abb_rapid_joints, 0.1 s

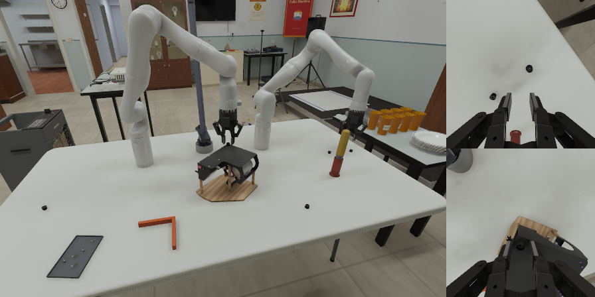R joints 37 30 -34 94 17 62 73, 285 63 959, -1 1 -100, 51 86 0, 30. L joints -104 51 -56 94 38 59 85, 243 766 860, 11 -9 -99, 73 69 2, 31. Camera 1146 -180 1410, -85 22 -49, 25 97 -1
T_ROB_R: MoveAbsJ [37.5,29.5,-33.5,93.9,17.5,61.8,73.3], vmax, fine, tool0;
T_ROB_R: g_MoveTo 30.1;
T_ROB_L: MoveAbsJ [-103.8,51.2,-55.6,94.1,38.3,58.8,84.8], vmax, fine, tool0;
T_ROB_L: g_MoveTo 30.7;

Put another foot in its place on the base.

T_ROB_L: MoveAbsJ [-110.8,53.3,-58.9,99.2,32.7,55.7,86.4], vmax, fine, tool0;
